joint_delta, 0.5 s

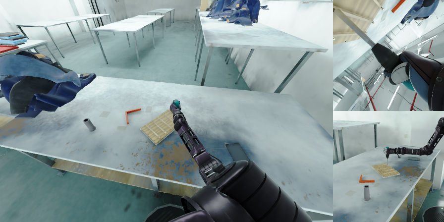R joints 9 22 7 84 -47 -20 -26, 561 -448 177, 43 -90 -1, 90 43 -6, 0, tips 14 37 101, 17 43 103, 4 39 101, -9 38 100, -23 51 92. Torso joints 729. Base. Head -34 44. Camera 118 -48 693, 59 -40 -70, -56 -83 0

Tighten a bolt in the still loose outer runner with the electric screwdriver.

R529604422479711431480500t506520491i499480489m500500500r499500500l500499500 B500500500
